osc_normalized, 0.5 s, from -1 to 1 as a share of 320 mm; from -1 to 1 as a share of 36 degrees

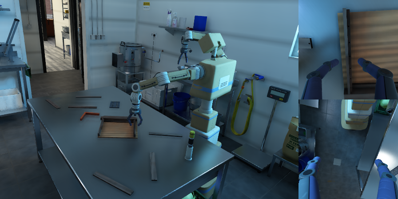R 395 -107 441, 0 0 -100, 0 100 0, 126, tips 0 -74 146, 0 74 147. L 251 687 58, 0 0 -100, 70 72 -1, 45, tips 0 31 146, 0 -30 147. Base. Camera -840 1794 894, 61 -70 -37, -74 -67 7

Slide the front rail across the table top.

[-0.001, 0.000, 0.000, 0.000, 0.000, 0.000, -1.00, 0.000, 0.000, 0.000, 0.000, 0.000, 0.000, 0.001, -0.003, -0.056, 0.000, 0.000, 0.000, 0.28, 0.000, 0.000, 0.000, 0.000, 0.000, 0.000, 0.000, 0.000, 0.000]
